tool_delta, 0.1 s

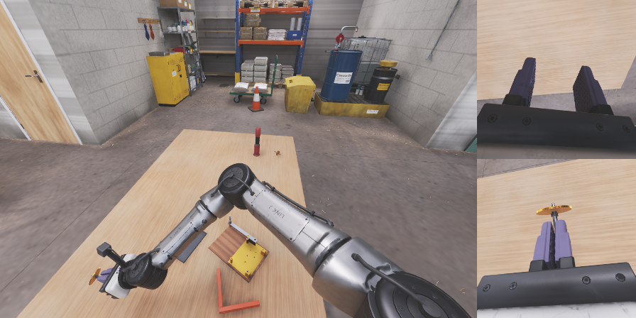R -387 601 250, -87 47 11, 12 -1 99, 3. L -370 467 -184, 0 100 0, -45 0 -90, 50. Base. Head -64 35. Camera 752, 0 57 82, 100 0 0

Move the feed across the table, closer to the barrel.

R502469523506500497498 L500500500500500500500 B500500500 E500500
